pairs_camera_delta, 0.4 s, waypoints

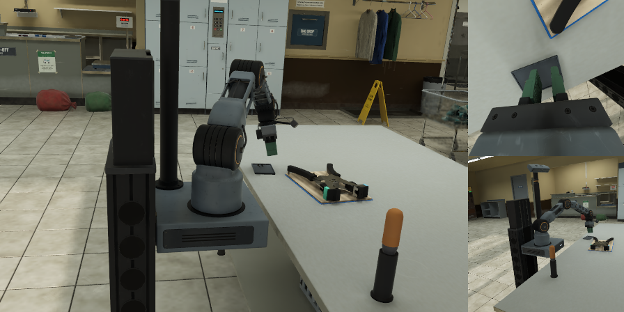R 145 -15 1764, 16 98 8, -4 9 -100, 20. Base. Camera 567, 5 -96 -29

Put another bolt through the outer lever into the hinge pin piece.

position x=-23 y=-2 z=+27 rotation rx=+12.8 ry=+25.1 rz=+14.0
